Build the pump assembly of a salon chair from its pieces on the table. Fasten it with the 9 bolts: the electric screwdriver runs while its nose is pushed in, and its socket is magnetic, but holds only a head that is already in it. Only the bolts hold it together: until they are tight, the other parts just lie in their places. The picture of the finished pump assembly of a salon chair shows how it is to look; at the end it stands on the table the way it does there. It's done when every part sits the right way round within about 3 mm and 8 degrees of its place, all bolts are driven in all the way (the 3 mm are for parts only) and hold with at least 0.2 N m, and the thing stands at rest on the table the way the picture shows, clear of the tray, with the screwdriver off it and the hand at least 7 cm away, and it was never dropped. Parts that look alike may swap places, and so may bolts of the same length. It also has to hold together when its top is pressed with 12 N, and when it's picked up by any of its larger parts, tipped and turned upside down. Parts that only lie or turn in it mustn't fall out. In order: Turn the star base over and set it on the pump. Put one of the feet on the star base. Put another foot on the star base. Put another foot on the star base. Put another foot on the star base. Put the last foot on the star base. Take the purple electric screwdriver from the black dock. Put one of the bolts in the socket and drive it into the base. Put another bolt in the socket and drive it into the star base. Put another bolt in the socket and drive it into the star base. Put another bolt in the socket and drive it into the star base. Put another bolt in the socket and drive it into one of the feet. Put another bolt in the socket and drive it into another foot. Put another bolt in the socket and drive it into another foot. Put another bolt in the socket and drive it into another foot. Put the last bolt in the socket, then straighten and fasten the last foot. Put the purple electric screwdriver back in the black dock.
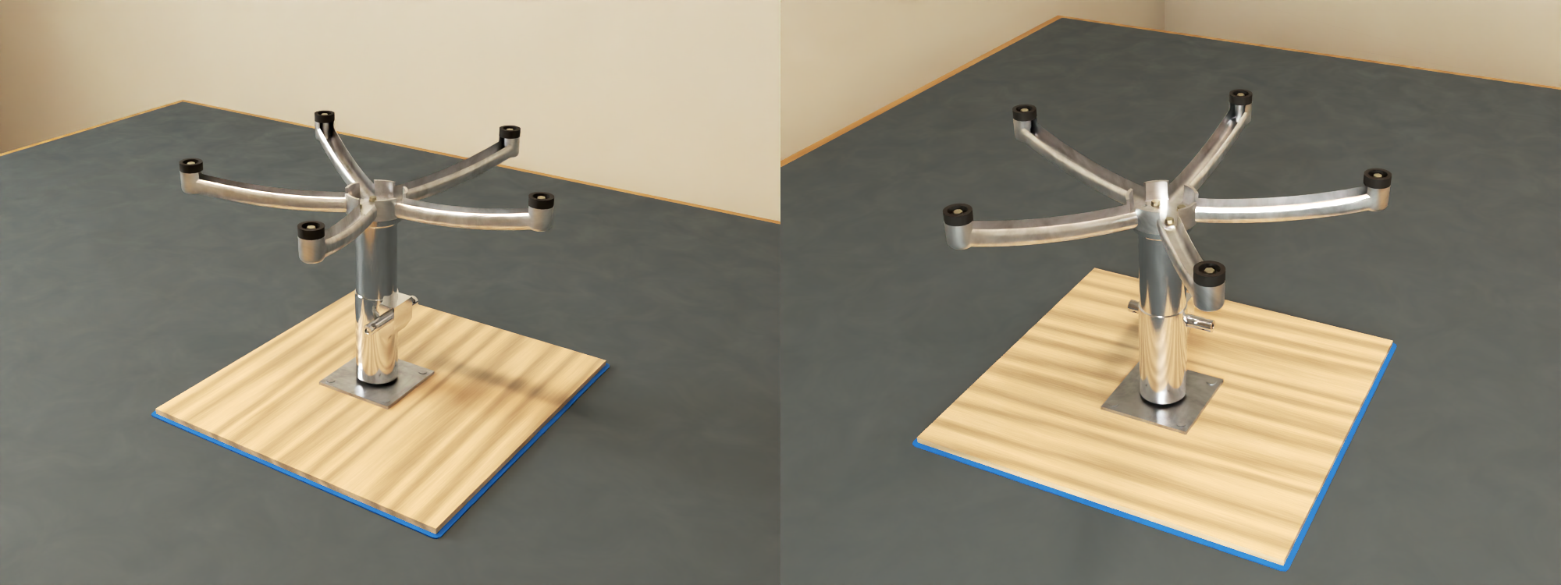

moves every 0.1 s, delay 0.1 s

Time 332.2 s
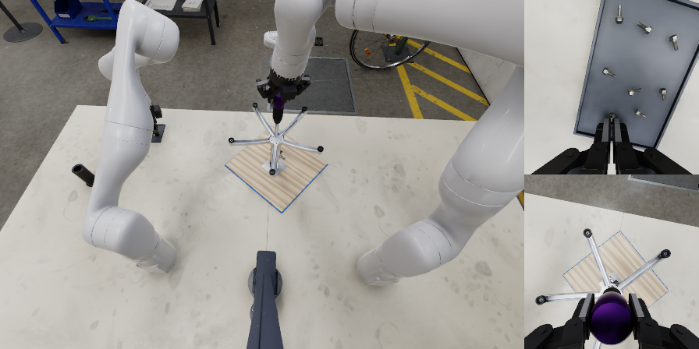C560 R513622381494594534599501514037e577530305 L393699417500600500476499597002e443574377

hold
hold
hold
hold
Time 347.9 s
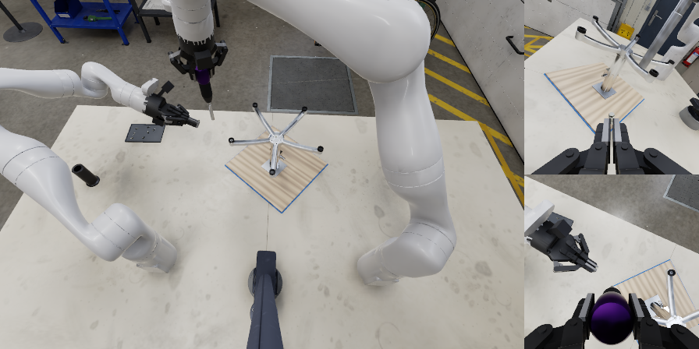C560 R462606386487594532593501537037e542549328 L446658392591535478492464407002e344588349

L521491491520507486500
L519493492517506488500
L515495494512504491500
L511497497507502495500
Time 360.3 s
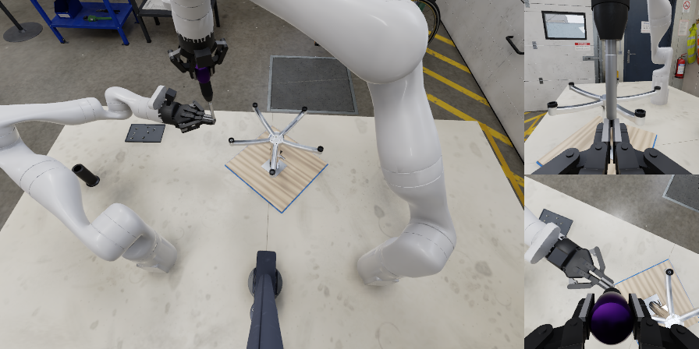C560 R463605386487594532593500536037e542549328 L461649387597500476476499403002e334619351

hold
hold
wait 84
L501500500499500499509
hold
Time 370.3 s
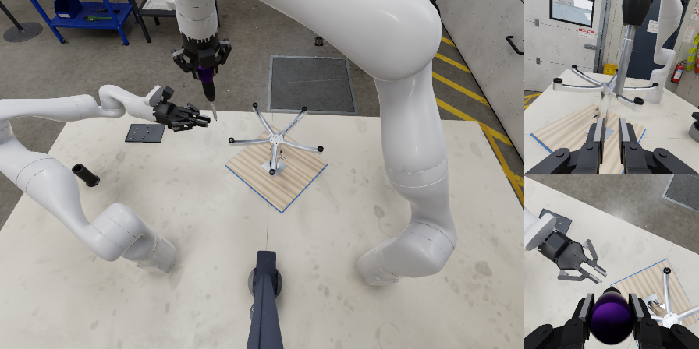C560 R466604386487594532593501537037e544547327 L454653389597507477479477405015e335613350

R539503491 L486510508475497516500
R543504489 L485509509474496516500
R546505488499502500500 L484510509475494516500
R548506488499504500500 L484510510475493516500
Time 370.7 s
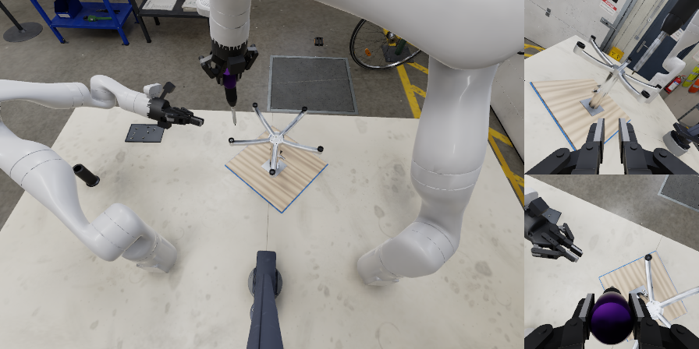C560 R482606381486594533593501536037e560538320 L447657393595521477494441420015e341598352

R547507488499505499500 L484510510476492516503
R547509488500507499500 L482510510476492516500
R543511489500508499500 L482510510476490516500
R536511491500508500500 L483511510477489515496
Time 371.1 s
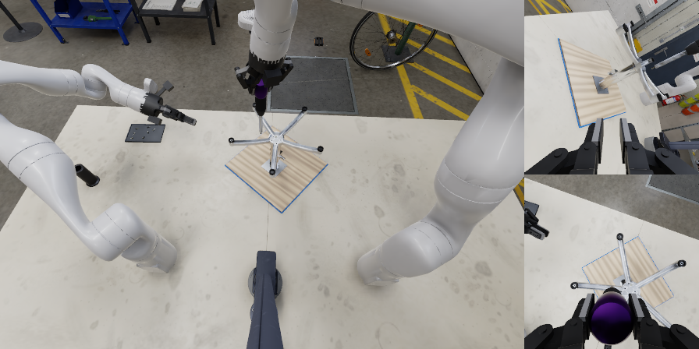C560 R503610376490594534596501528037e575531307 L440661397591536478520418447018e349586354

R526510493499507500500 L481511511477488515495
R517508496500506500500 L481511511477488515500
R510505498 L481510511478487516504
L481512511479486516500
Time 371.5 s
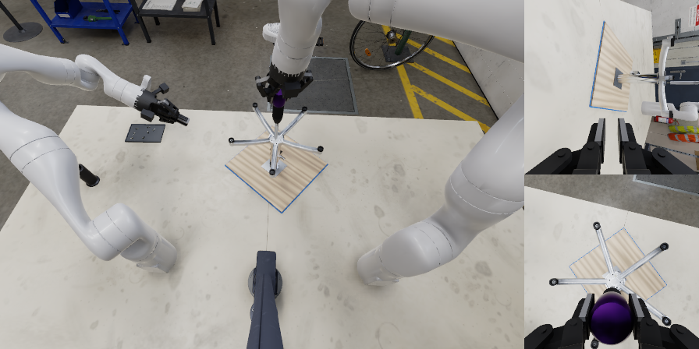C560 R512615373492594534598501518037e580529299 L431666401585549480546413483011e357578356

R501499499 L480512511479484515500
L480512511479483515500
L480511511480483515500
L481510511481483515500
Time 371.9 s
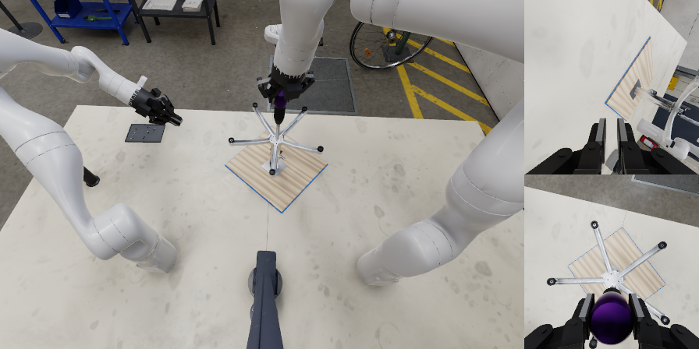C560 R513615373493594535598501518037e581529298 L423671406577561482564426523012e366573359

L480511511482482515503
L481512511483481514500
L481511511484480514496
L482511510484480513500
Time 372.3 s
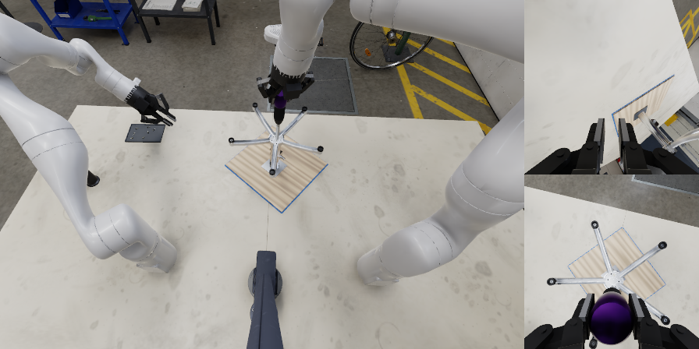C560 R513615373493594535598501518037e581529298 L415675411567572484565452558015e373570363

L483510510485480513500
L482511510486479513500
R500499500500501500500 L484510510487478513500
L484511509487478513500e523496509
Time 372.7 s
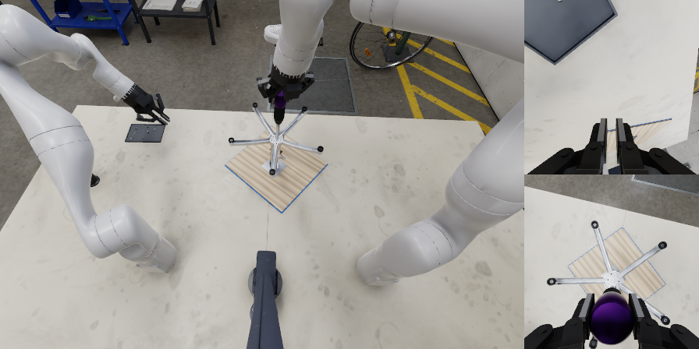C560 R513615373493594535598501518037e581529298 L407679415557581487550479584009e380569366

L485510510488477513500
L485509510489477513500e526497509
L485509509490476513500
L486509508491476512500
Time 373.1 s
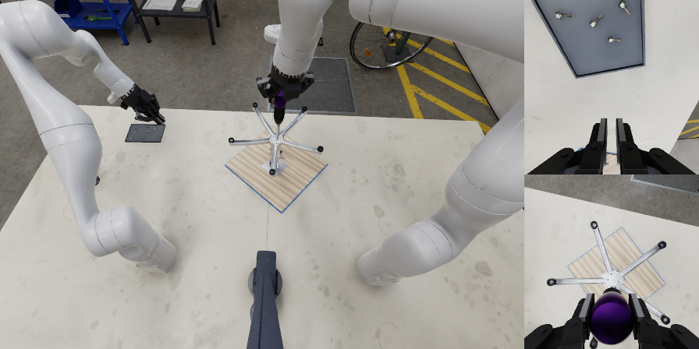C560 R513615373493594535598501518037e580529298 L401683419545589490519502598009e390568369

L486509507491476512500
L487509507492475511500
L489509507493475511500
L489508505494475511500
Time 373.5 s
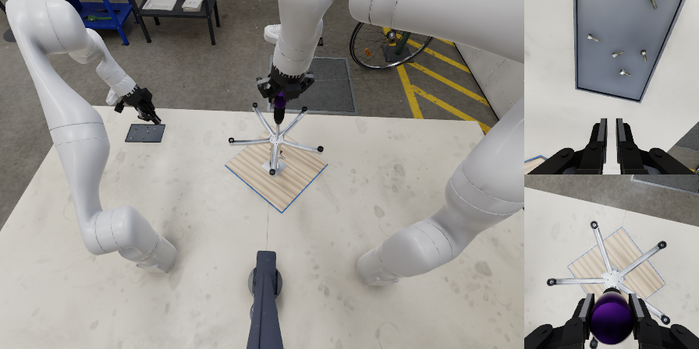C560 R513615373493594535598501518037e580529298 L396687423533594493480514597009e399567372

L492508505495476511500
L491507504496475511500
L492507504497475510500
L493506504497475510500
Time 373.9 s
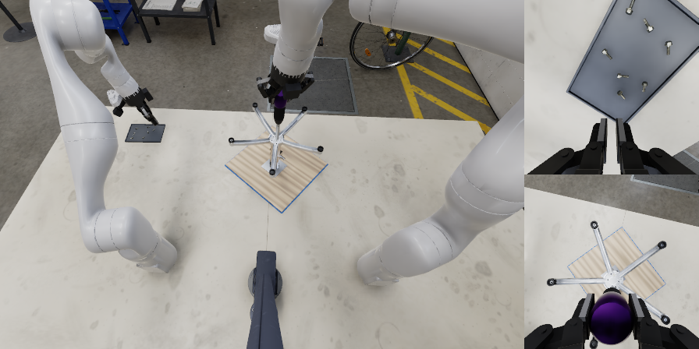C560 R513615373493594535598501518037e580529298 L392690425520598496444515581009e408567374

L495506503498475509500
L496507502499475509500e531504505
L496506502500476509500
L499504502500480508500
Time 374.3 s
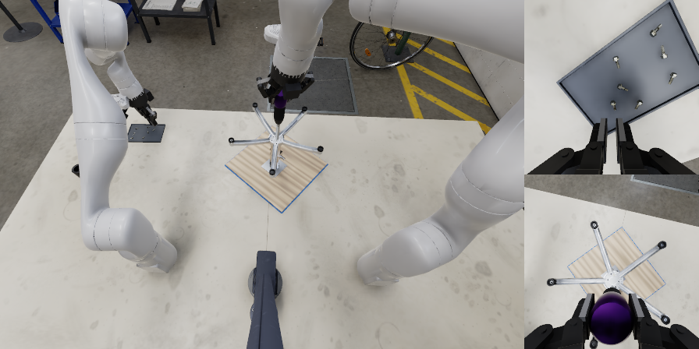C560 R513615373493594535598501518037e581529298 L390693427507600499416507554009e419568376

L497502501500486506500
L499502500500491504500e507500500
hold
L501500500500499500500
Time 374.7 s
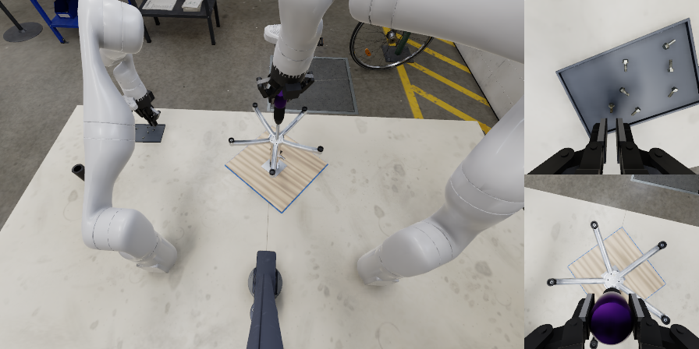C560 R513615373493594535598501518037e581529298 L389694427500600500407500537009e427569376

hold
hold
hold
hold
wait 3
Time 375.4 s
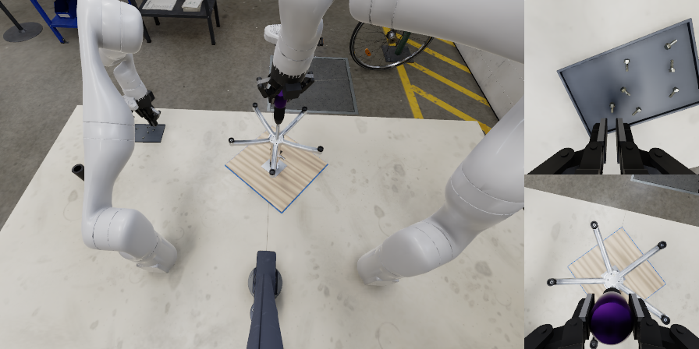C560 R513615373493594535598501518037e581529298 L390694427500600500407500537009e426569376

hold
hold
hold
hold
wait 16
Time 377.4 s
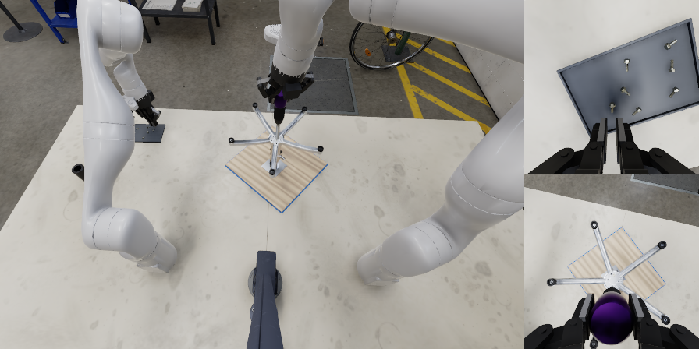C560 R513615373493594535598501518037e581529298 L390694427500600500407500537009e426569376

R500500500
R500501500
R500503500
R500505500
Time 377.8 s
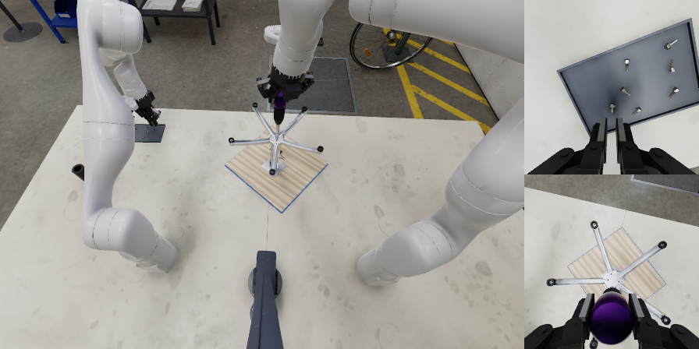C560 R513615373493594535598501518037e581529298 L390694427500600500407500537009e426569376

R500505500
R500505500
R501504500
R501503500
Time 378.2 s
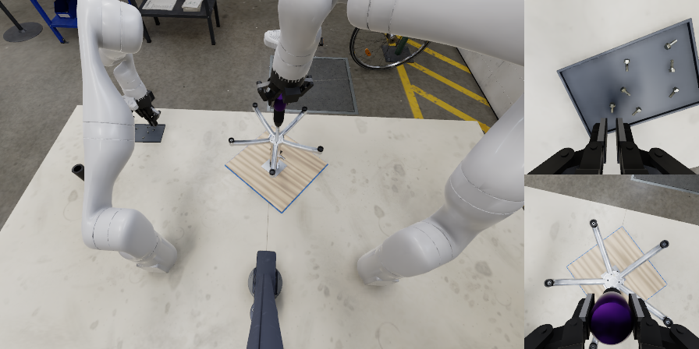C560 R513618373493594535598501518037e580529298 L390694427500600500407500537009e426569376

hold
R500500500
hold
R500501500
hold
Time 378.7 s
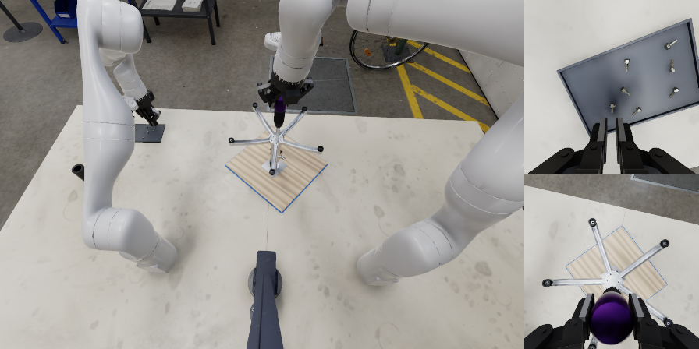C560 R513619373493594535598501518037e580529299 L390694427500600500407500537009e426569376

R500501500
hold
R500501500
R500501500
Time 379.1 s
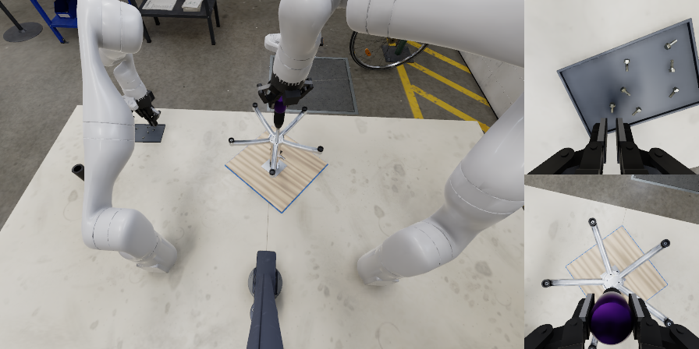C560 R513619373493594535598501518037e580529299 L390694427500600500407500537009e426569376

R500502500
hold
hold
hold
